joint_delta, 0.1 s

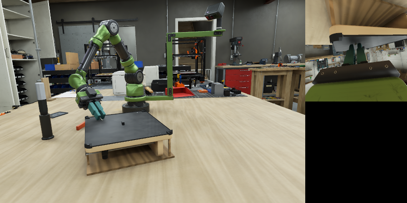R joints 31 29 -6 117 57 68 -159, 425 -89 101, 55 58 -59, -73 68 -1, 11. Camera 1141 149 301, -98 -4 -20, -3 100 -3

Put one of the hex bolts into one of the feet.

R523515515505521522440500
